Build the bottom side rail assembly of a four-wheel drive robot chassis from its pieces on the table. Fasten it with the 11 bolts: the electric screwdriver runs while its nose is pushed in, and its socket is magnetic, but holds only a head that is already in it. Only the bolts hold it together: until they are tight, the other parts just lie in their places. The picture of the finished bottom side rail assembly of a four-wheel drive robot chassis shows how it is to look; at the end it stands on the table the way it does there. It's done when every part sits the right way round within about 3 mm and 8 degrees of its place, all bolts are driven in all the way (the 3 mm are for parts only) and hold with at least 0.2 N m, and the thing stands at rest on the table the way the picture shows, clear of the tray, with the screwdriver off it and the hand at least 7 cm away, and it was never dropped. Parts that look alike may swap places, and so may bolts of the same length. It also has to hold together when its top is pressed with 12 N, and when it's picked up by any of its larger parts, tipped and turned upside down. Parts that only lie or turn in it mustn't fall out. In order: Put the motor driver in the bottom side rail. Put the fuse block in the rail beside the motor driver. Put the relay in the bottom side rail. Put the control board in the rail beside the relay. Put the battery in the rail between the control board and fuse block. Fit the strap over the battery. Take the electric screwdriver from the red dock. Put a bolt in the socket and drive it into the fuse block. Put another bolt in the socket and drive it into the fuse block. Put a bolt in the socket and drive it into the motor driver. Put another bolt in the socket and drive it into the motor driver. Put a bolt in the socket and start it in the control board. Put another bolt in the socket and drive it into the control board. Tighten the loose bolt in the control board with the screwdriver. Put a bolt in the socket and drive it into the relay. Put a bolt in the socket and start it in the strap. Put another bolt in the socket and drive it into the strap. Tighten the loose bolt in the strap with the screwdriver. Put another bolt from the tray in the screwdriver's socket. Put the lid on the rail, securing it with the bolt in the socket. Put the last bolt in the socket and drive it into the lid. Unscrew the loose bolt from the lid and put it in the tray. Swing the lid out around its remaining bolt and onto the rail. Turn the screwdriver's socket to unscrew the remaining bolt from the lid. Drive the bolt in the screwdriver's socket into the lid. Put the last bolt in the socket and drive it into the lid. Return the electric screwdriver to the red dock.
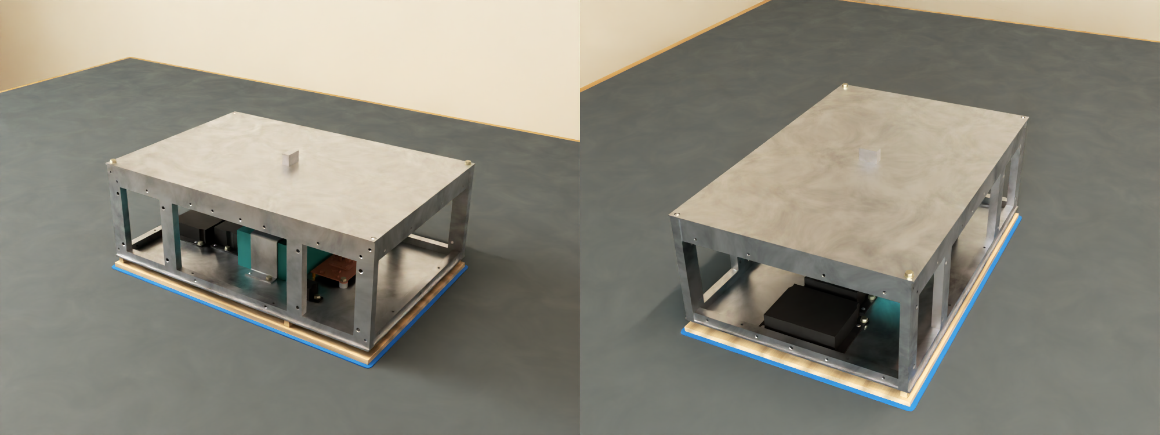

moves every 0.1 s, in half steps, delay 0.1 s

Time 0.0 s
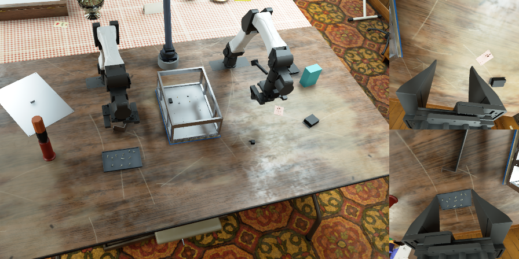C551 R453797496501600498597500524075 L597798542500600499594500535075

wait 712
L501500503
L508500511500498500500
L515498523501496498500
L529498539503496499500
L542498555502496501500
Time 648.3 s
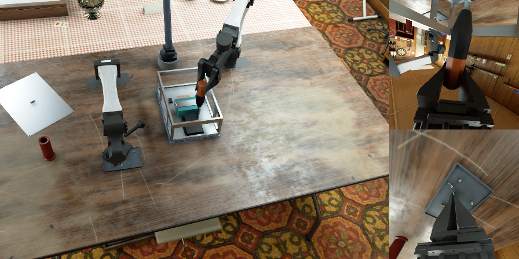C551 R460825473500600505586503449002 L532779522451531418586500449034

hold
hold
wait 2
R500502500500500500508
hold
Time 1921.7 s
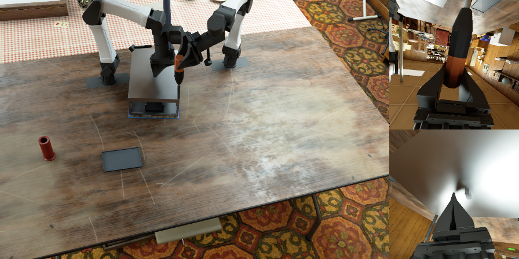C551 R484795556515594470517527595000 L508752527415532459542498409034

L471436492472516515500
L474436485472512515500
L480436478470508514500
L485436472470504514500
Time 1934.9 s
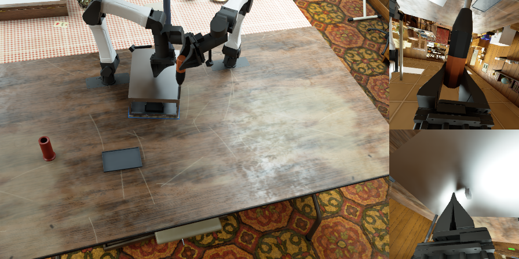C551 R484795556515594471517527595000 L509753526414530460542500409034

hold
hold
hold
hold
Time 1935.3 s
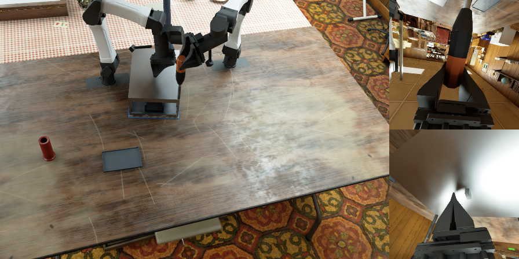C551 R484795556515594471517527595000 L509753526414530460542500409034

hold
hold
hold
hold
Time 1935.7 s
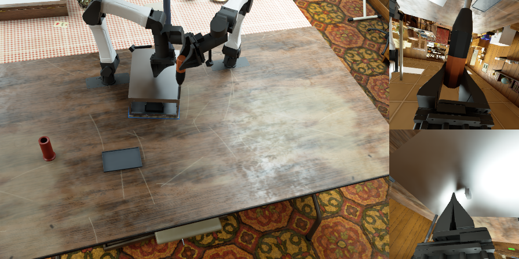C551 R484795556515594471517527595000 L509753526414530460542500409034

hold
hold
hold
hold
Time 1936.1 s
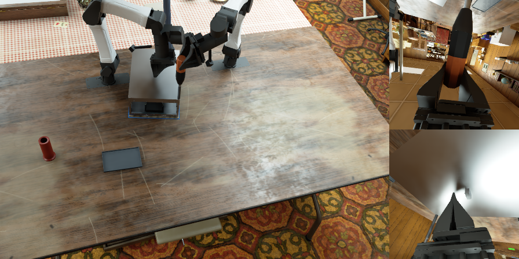C551 R484795556515594471517527595000 L509753526414530460542500409034

hold
hold
hold
hold
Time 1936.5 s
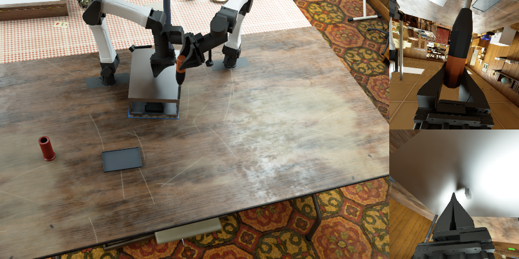C551 R484795556515594471517527595000 L509753526414530460542500409034

hold
hold
hold
hold
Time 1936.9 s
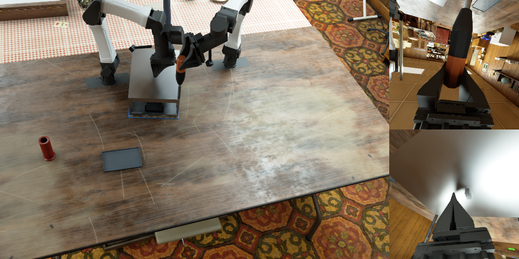C551 R484795556515594471517527595000 L509753526414530460542500409034

hold
hold
hold
hold
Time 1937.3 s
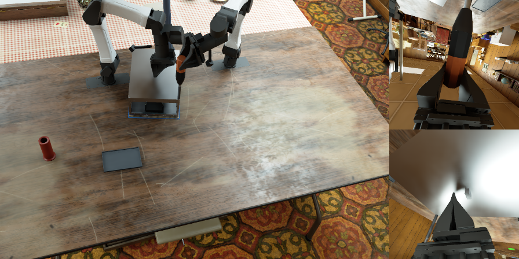C551 R484795556515594471517527595000 L509753526414530460542500409034

hold
hold
hold
hold
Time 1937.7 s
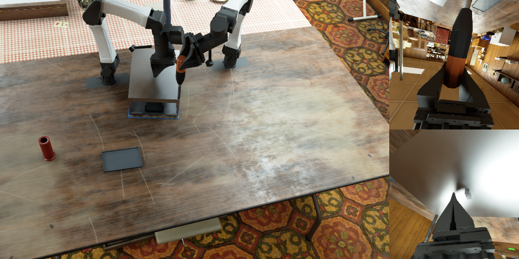C551 R484795556515594471517527595000 L509753526414530460542500409034

hold
hold
hold
hold
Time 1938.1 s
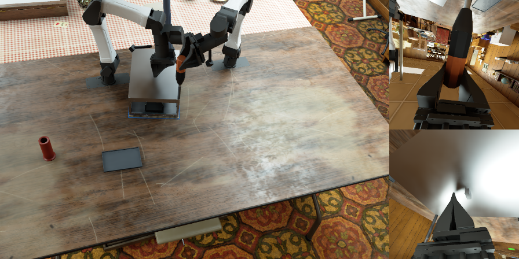C551 R484795556515594471517527595000 L509753526414530460542500409034

hold
hold
hold
hold
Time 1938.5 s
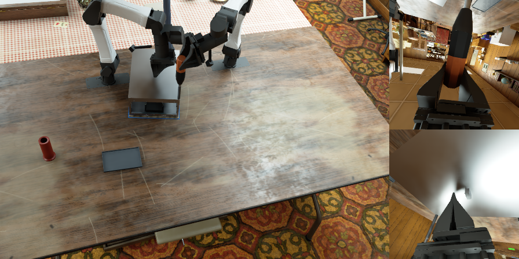C551 R484795556515594471517527595000 L509753526414530460542500409034

hold
hold
hold
hold
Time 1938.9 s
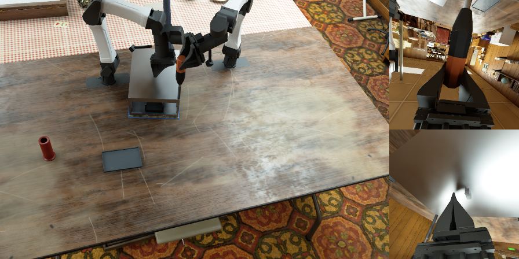C551 R484795556515594471517527595000 L509753526414530460542500409034

hold
hold
hold
hold
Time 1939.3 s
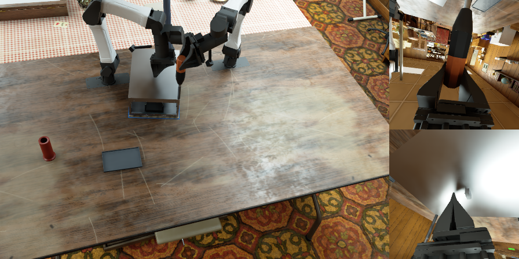C551 R484795556515594471517527595000 L509753526414530460542500409034

hold
hold
hold
hold
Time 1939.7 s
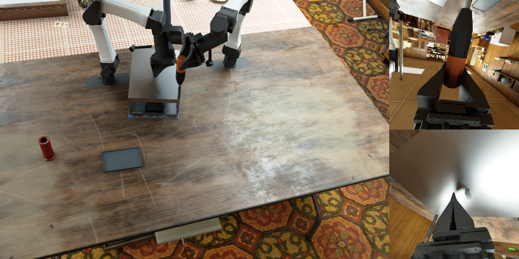C551 R484795556515594471517527595000 L509753526414530460542500409034

hold
hold
hold
hold
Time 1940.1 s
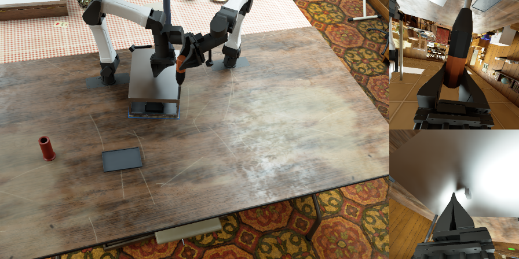C551 R484795556515594471517527595000 L509753526414530460542500409034

hold
hold
hold
hold
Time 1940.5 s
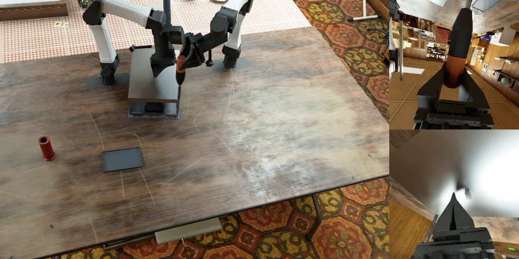C551 R484795556515594471517527595000 L509753526414530460542500409034

hold
hold
hold
hold
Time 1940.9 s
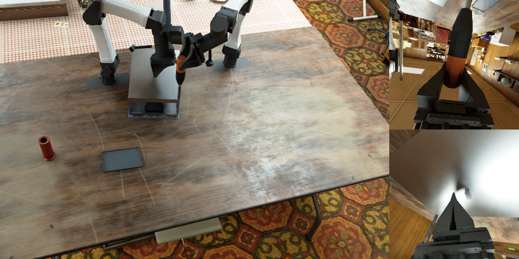C551 R484795556515594471517527595000 L509753526414530460542500409034

hold
hold
hold
hold
